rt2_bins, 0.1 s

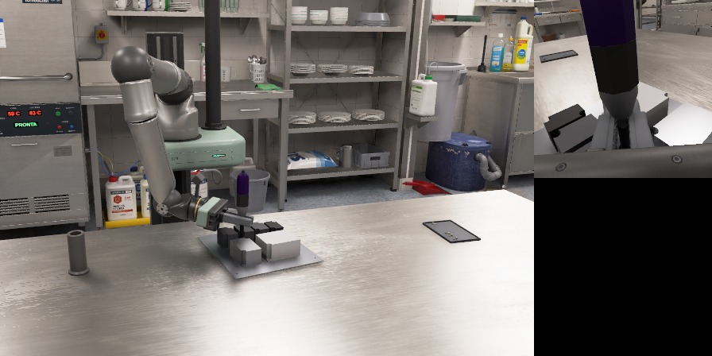R 492 104 82, 54 83 -13, 84 -54 1, 10. Base. Camera 1755 -285 595, -90 31 -29, 32 95 2

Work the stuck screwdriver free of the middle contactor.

0 128 127 128 126 130 128 254 128 128 128
